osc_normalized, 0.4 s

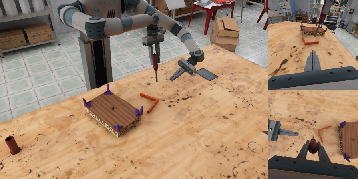R 566 105 998, 23 0 -97, 0 -100 0, 35. L 600 234 836, 0 -91 -41, -97 -10 23, 2. Base. Camera 1458 -644 1684, -66 44 -62, 55 83 0

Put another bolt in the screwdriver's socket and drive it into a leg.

[0.000, 0.000, 0.000, 0.000, 0.000, 0.000, 1.00, 0.010, -0.296, -0.002, -0.239, -0.267, -0.081, 1.00, 0.000, 0.000, 0.000]
